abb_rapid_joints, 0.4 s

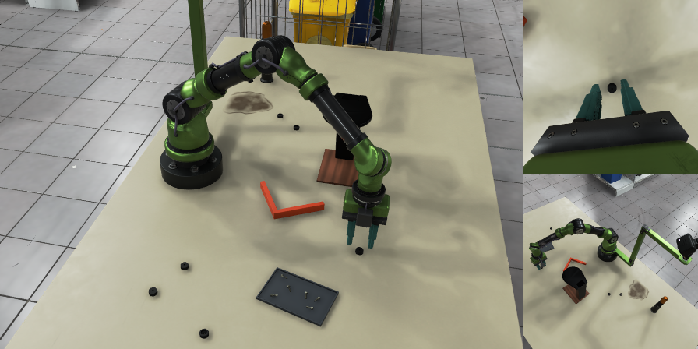R joints 14 49 -15 76 -5 67 40, 478 -204 35, -1 0 -100, 100 0 -1, 36. Camera 465 -1109 898, -19 77 -61, 97 23 -1
MoveAbsJ [13.7,48.7,-15.1,76.3,-4.9,66.7,40.4], vmax, fine, tool0;
g_MoveTo 36.3;

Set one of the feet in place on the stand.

MoveAbsJ [13.9,50.4,-14.7,76.6,-3.8,64.2,41.0], vmax, fine, tool0;
